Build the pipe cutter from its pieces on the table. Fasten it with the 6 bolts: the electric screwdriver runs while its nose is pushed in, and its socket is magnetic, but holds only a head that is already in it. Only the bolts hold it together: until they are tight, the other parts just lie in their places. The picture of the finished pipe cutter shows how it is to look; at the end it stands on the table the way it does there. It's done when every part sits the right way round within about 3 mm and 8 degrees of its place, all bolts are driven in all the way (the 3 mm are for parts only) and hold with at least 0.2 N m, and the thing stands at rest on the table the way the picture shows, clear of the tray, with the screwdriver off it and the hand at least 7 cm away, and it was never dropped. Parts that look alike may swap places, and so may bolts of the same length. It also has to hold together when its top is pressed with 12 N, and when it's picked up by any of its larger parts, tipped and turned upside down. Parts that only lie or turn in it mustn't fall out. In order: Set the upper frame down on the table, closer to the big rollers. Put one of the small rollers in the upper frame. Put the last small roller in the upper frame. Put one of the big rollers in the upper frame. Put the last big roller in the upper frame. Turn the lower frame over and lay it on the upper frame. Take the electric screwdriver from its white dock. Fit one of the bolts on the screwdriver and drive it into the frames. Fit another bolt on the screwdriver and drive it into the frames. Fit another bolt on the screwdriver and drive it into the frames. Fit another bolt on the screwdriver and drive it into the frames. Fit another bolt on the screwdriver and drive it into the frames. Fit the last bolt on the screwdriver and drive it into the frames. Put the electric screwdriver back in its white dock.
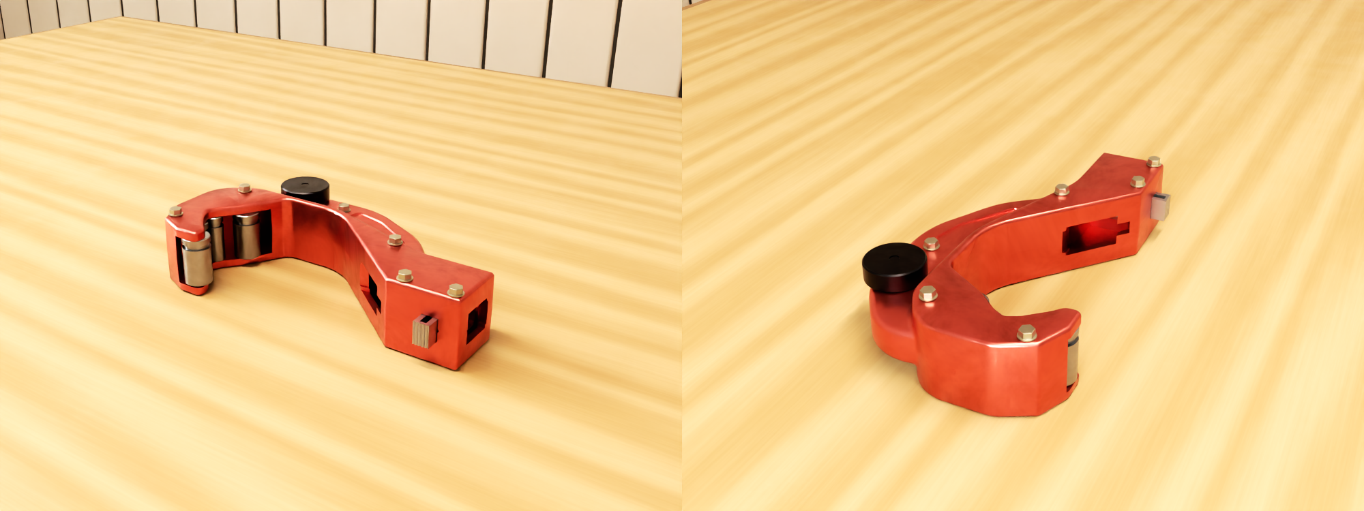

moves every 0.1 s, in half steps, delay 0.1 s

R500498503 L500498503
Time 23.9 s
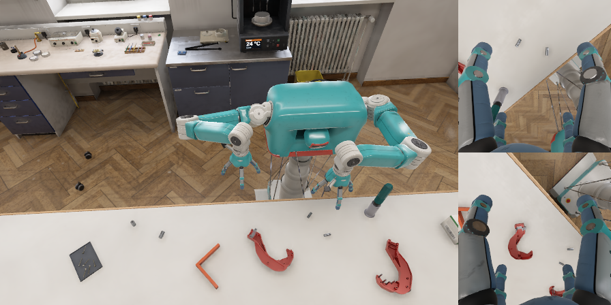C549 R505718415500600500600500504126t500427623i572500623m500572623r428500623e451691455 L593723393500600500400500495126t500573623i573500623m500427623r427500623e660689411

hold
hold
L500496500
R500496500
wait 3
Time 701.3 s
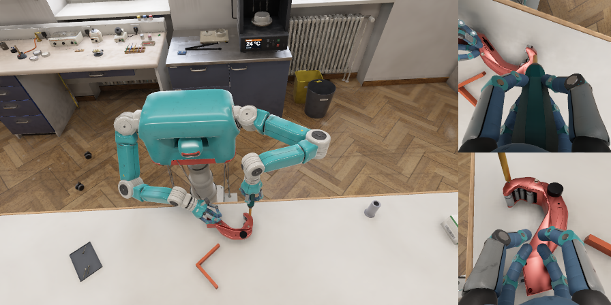C549 R477779396580556480445557439015t500485623i515500623m500514623r486500623e371768434 L515744401499600501543500590025t500520622i519500623m500481622r480500623e581697432

Li471498482m503527483r527498484
L501504501i471498482m503527483r527498484
Rm500506502 Li471498482m503527483r527498484
Rr497500501 Lt501482491i471498482m503527483r527498484
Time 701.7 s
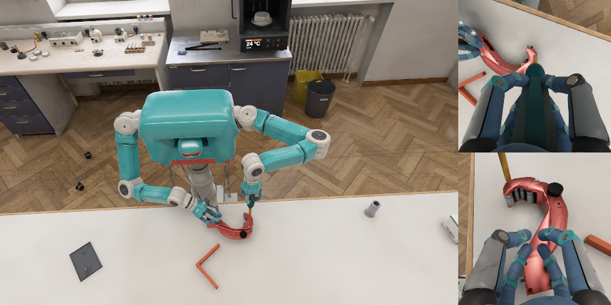C549 R477779396580556480445557439015t500485623i515500623m500514623r486500623e371768434 L515744401499600501543500590025t500520622i519500623m500481622r480500623e581697432

L500504500t501482491i471498482m503527483r527498484
Li471498482m503527483r527498484
R501510501 L501504501i471498482m503527483r527498484
Li471498482m503528483r527498484
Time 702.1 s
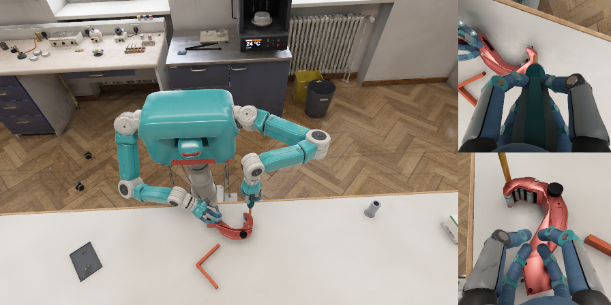C549 R477779396580556480445557439016t500485623i515500623m500514623r486500623e371768434 L515744401499600501543500590025t500520622i519500623m500481622r480500623e581697432

Rm500507502 L503504500i471498482m503528483r527498484
Li471498482m503527483r527498484
Li471498482m503527483r527498484
L501504501i471498482m503527483r527498484
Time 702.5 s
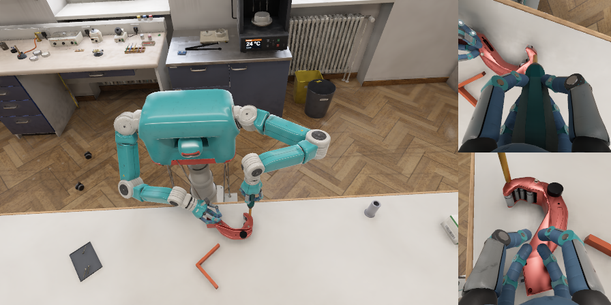C549 R478779396580556480445557439015t500485623i515500623m500514623r486500623e371768434 L515744401499600501543500590025t500520622i519500623m500481622r480500623e581697432

Rr496500501 Li471498482m503528483r527498484
L500504500i471498482m503528483r527498484
L500506500i471498482m503527483r527498484
Li471498482m504527483r527498484
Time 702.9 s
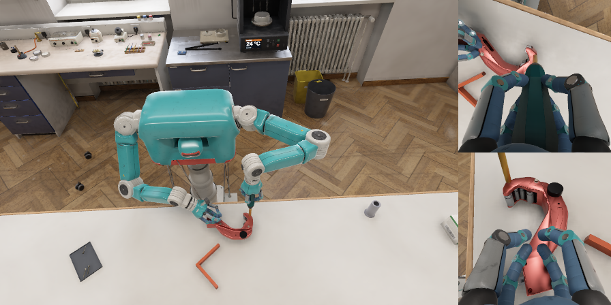C549 R478779396580556480445557439015t500485623i515500623m500514623r486500623e371768434 L515744401499600501543500590025t500520622i519500623m500481622r480500623e581697432

R500508503m500508502 L501504501i471498482m503527483r527498484
Li471498482m503528483r527498484
R500510503 Li471498482m503528483r527498484
Li471498482m503527483r527498484
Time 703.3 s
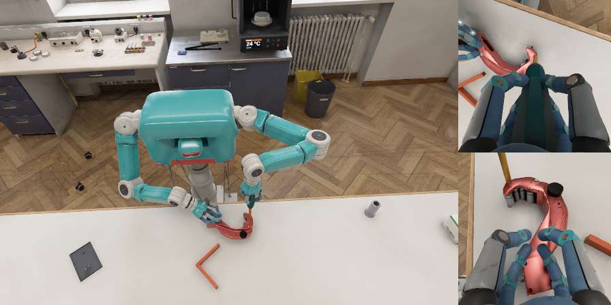C549 R478779396580556480445557439016t500485623i515500623m500514623r486500623e371768434 L515745401499600501543500590025t500520622i519500623m500481622r480500623e581698432

L501504501i471498482m504527483r527498484
Li471498482m504527483r527498484
Li471498482m503528483r527498484
Rr496500502 L501504501i471498482m503528483r527498484
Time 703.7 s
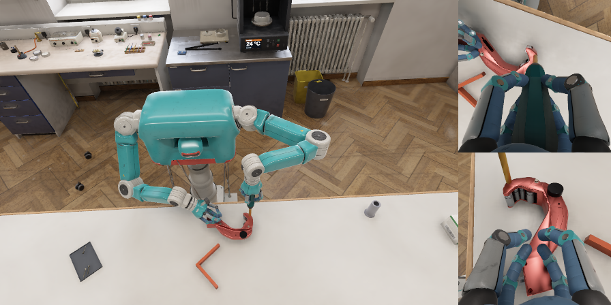C549 R478779396580556480445557439016t500485623i515500623m500514623r485500623e371768434 L515745401499600501543500590025t500520622i519500623m500481622r480500623e581698432

Li471498482m504527483r527498484
Rm500508503 Li471498482m504527483r527498484
Li471498482m504527483r527498484
Li471498482m504527483r527498484
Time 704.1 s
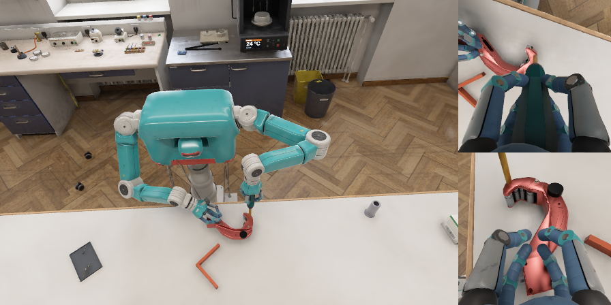C549 R478779396580556480445557439016t500485623i515500623m500514623r486500623e371768434 L515745401499600501543500590025t500520622i519500623m500481622r480500623e581698432

L501504501t501483491i473498483m503525485r525498485
Lt501483491i472498482m503526484r525498485
Lt501483491i472498482m503526484r525498485
Re468460446 Lt501483491i472498482m503526484r525498485e494576495
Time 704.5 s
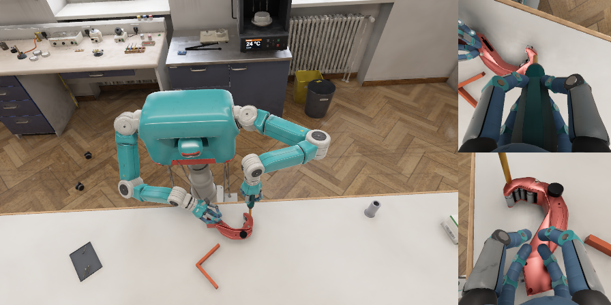C549 R478779396580556480445557439016t500485623i515500623m500515623r486500623e371768434 L515745401499600501543500590023t500519622i518500622m500483622r482500622e581698432

Lt501483491i472498482m503526484r525498485
Rm500508502 Lt501483491i472498482m503526484r525498485
L501502501500500500500t501483491i473498483m503526484r525498485
Lt501483491i473498483m503526484r525498485
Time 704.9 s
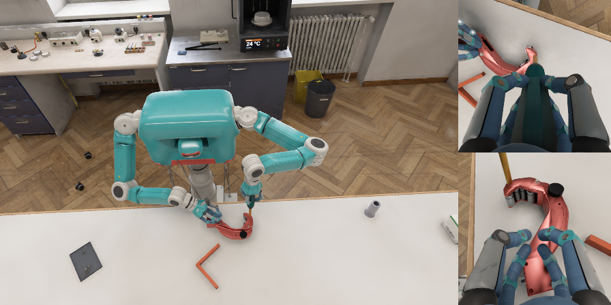C549 R478779396581556480445558439016t500485623i515500623m500515623r484500624e367763427 L515745401498600501543500590023t500519622i518500622m500483622r482500622e580707431

Lt501483491i472498482m503526484r525498485
L500506500t501483491i472498482m503526484r525498485
Rr498500501 L500504500t501483491i472498483m503526485r525498485
Lt501483491i473498483m503526484r525498485
L501504501t501483491i473498483m503526485r525498485
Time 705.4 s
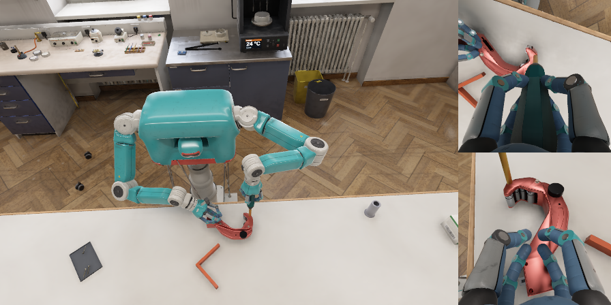C549 R478779396581556480445558439016t500485623i515500623m500515623r484500624e367763427 L515745401498600500543500590023t500519622i518500622m500483622r482500622e580707431

Rm500508503r498500500 Lt501483491i472498482m503526484r525498485
Lt501483491i472498482m503526484r525498485
L500504500t501483491i472498483m503526485r525498485
Lt501483491i473498483m503526485r525498485
R500510500r498500501 Lt501483491i473498483m503526485r525498485
Rr499500501 Lt501483491i472498483m503526485r525498485
Lt501483491i472498482m503526484r525498485
Lt501483491i472498483m503526485r525498485
Rr499500500 Lt501483491i473498483m503526484r525498485
Lt501483491i473498483m503526485r525498485
Rm500508502 Lt501483491i472498483m503526485r525498485
Lt501483491i472498483m503526485r525498485
Lt501483491i472498483m503526485r525498485
Lt501483491i473498483m503526485r525498485
Lt501483491i473498483m503526485r525498485
Lt501483491i472498483m503526485r525498485
Li472498482m503526484r525498485
Li472498482m503526484r525498485
Lt501483491i473498483m503525485r525498485
Rr499500501 Lt501483491i473498483m503525485r525498485
Rm500509503 Lt501483491i473498483m503525485r525498485
Li472498482m503526484r525498485
Li472498482m503525484r525498485
Lt501483491i473498483m503525485r525498485
Li473498483m503525485r525498485
Rr499500500 Li473498483m503525485r525498485
Li472498483m503525485r525498485
Li472498483m503525485r525498485
Li473498483m503525485r525498485
Li473498483m503525485r525498485
Li473498483m503525485r525498485
Li472498483m503525485r525498485
Li472498483m503525485r525498485
Li473498483m503525485r525498485
Li473498483m503525485r525498485
Li473498483m503525485r525498485
Li472498483m503525485r525498485
Li472498483m503525485r525498485
Li473498483m503525485r525498485
Li473498483m503525485r525498485
Li473498483m503525485r525498485
Li473498483m503525485r525498485
Lt501482490i473498483m503525485r525498485
Li473498483m503525485r525498485
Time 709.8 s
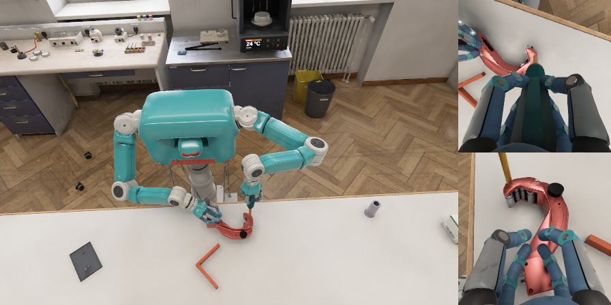C549 R478779396580556480445557439016t500485623i515500623m500514623r485500623e367763427 L515745401498600500543500590023t500519622i518500622m500483622r482500622e580707431

Rm500510503 Li473498483m503525485r525498485
Li473498483m503525485r525498485
Li473498483m503525485r525498485
Li473498483m503525485r525498485
Li473498483m503525485r525498485
Li473498483m503525485r525498485
Li473498483m503525485r525498485
Li473498483m503525485r525498485
Rr499500501 Li473498483m503525485r525498485
Li473498483m503525485r525498485
Li473498483m503525485r525498485
Li473498483m503525485r525498485
Li473498483m503525485r525498485
Li473498483m503525485r525498485
Rr499500500 Li473498483m503525485r525498485
Li473498483m503525485r525498485
Li473498483m503525485r525498485
Li473498483m503525485r525498485
Li473498483m503525485r525498485
Li473498483m503525485r525498485
Li473498483m503525485r525498485
Li473498483m503525485r525498485
Li473498483m503525485r525498485
Li473498483m503525485r525498485
Li473498483m503525485r525498485
Li473498483m503525485r525498485
Li473498483m503525485r525498485
Rr498500500 Li473498483m503525485r525498485
Li473498483m503525485r525498485
Li473498483m503525485r525498485
L501500501i473498483m503525485r525498485
L501492501i473498483m503525485r525498485
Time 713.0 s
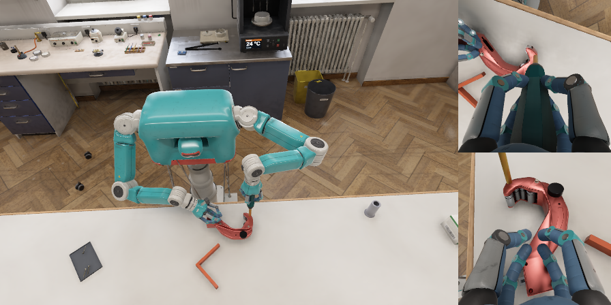C549 R478779396580556480445557439016t500485623i515500623m500514623r485500623e367763427 L515745401498600500543500590023t500519622i518500622m500483622r482500622e580707431

L501484501t501482490i473498483m503525485r525498485
L501480501t501482490i473499483m503525485r525498485e501482499
Rr498500501e499502504 L500468500t501482490i473499483m503525485r526498485e503468500
L499458499t501482490i473499483m503525485r526498485e500462497
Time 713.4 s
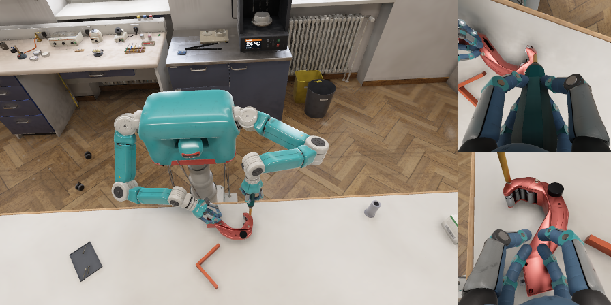C549 R478779396580556480445558439016t500485623i515500623m500514623r485500623e367764427 L516743401498600501543500590023t500519622i518500622m500483622r482500622e580705431

R499504501m500511503 L500450497t501482490i473499483m503525485r526498485
R499490501 L501442501i473499483m503525485r526498485e499458499
R496472499r499500501 L500430503t501482490i473499483m503525485r526498484e499444501
R489452498r501500500e494482486 L495428506t501482490i473499483m503525485r526498484
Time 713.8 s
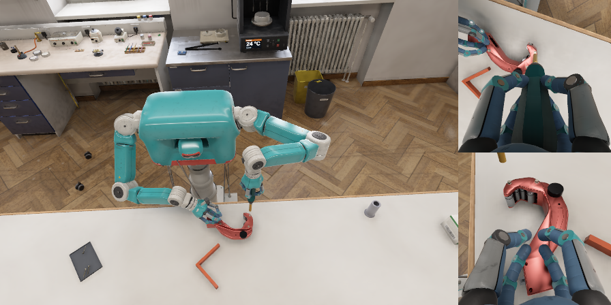C549 R477778396580557481445558440022t500485623i515500623m500520625r484500623e367763426 L516732401498600501543500590023t500519622i518500622m500483622r481500622e580697430

R474452496504502501500t500499500i501500500m500497499r500500499 L483434504500498500500t501482490i473499483m503525485r526498484e485456487
R447470490515508508500m500493498e468494485 L460448499501490501500t501482490i473499483m503525485r526498484e472450474
R424480485520512510500t500497500i503500500m500494497r498500500 L436454496500482500500t501482490i473499483m503525485r526498484e456448460
R410498486522516512500i502500500 L416472500501480499500t501482490i473499483m503525485r526498484
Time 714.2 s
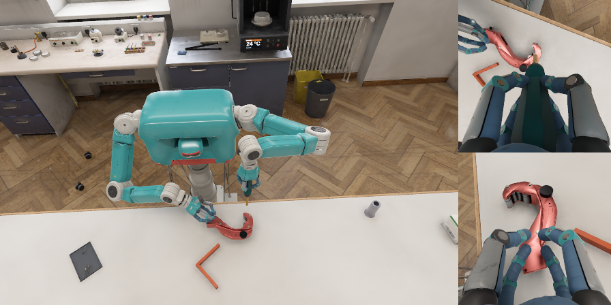C549 R469771394577561482440560446022t500485623i516500623m500520625r484500623e363759424 L510720401498600501539500592023t500519622i518500622m500483622r481500622e577686428

R407500480520516513500t500497500i503500500m500500499r497500501 L409478496500478500500t501482490i473499483m503525485r526498484
R404504481520516513500r498500500 L406484496500476500500t501482490i473499483m503525485r526498484
R402502483520516513500t500497500i503500500m500503500r497500500 L405484497500476500500t501482490i473499483m503525485r526498484e420478446
R402502486519516515500m500502500 L405482500500476500500t501482490i473499483m503525485r526498484
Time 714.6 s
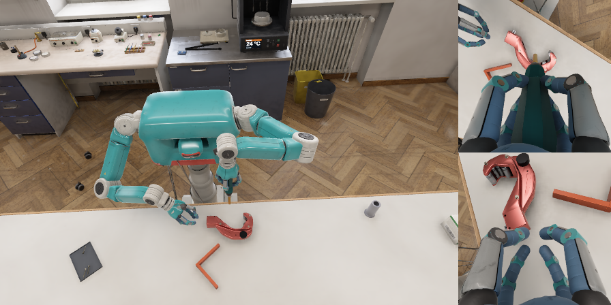C549 R448772390569570483429561464024t500481624i518500623m500518623r482500623e349756425 L490716400498600501522499597023t500519622i518500622m500483622r481500622e561682414

R404502486519518515500t500497500i503500500m500503500r497500500 L411482500499476501500i473499483m503525485r526498484
R406504485519518515500 L421486501499480501500i473499483m503525485r526498484
R404504483519518515500t500497500i503500500m500503500r497500500 L435486500500484500500i473499483m503525485r526498484
R404506483516520515500 L452488502500488500500i473499483m503525485r526498484
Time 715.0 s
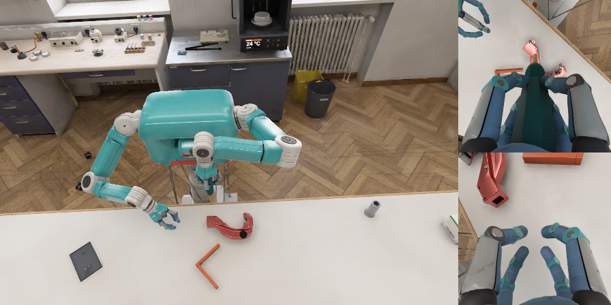C549 R427773387559580485419556482030t500478624i521500623m500521623r479500623e336750428 L471714400498600501506499600023t500519622i518500622m500483622r481500622e544677406

R403506482516520515500t500498500i503500500m500503500r497500500 L470492503499492501500i473499483m503525485r526498484
R404504481516520515500e458474519 L489494503i473499483m503525485r526498484
R406502479516520515500t500498500i503500500m500503500r497500500 L497494503i473499483m503525485r526498484
R404502481515522516500 L500494503500500500500i473498483m503525485r526498484
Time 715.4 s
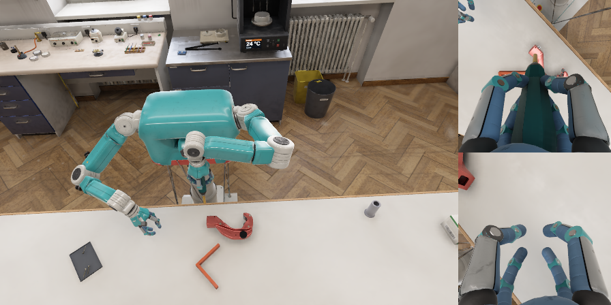C549 R406775383548587488412548502035t500476624i524500623m500524623r476500623e326743432 L466714400498600501501499600023t500519622i518500622m500483622r481500622e537676404

R403500482513522515500t500497500i503500500m500503500r497500500 Li473498483m503525485r526498484
R403498485513522515500 Li473498483m503525485r526498484
R403496485512522516500t500497500i503500500m500503500r497500500 Li473498483m503525485r526498484
R402498483512522516500 Li473498483m503525485r526498484
